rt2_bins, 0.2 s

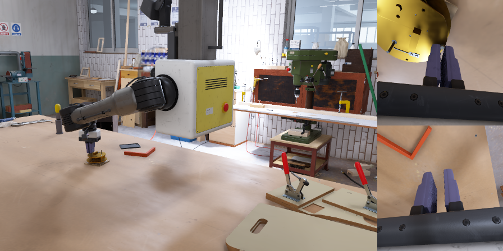R 489 -330 261, -8 3 -100, -35 -94 0, 14. L 616 45 61, 0 0 -100, 88 48 0, 5. Base. Camera -724 1059 557, 57 -79 -22, -81 -59 1

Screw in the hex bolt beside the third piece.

0 128 128 128 128 128 128 216 123 127 129 129 128 47 239 128 128 128
